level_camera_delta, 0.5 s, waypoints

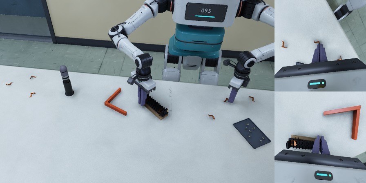R 24 936 871, -2 100 -2, -64 0 77, 6. L 487 944 896, 0 100 0, 61 0 79, 1. Base. Camera 961, 0 70 71, 100 0 0

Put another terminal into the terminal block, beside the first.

R505451492501500499506 L472450499510482506499
